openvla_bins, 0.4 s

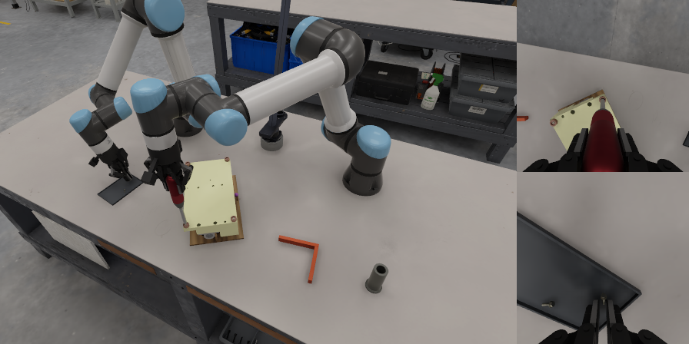R -523 13 1278, 28 69 67, 0 -69 72, 8. L -231 34 881, 2 73 68, -95 -19 23, 33. Camera 911, -2 -72 -69

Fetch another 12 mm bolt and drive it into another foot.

128 129 129 128 128 128 27 128 130 129 128 128 128 71
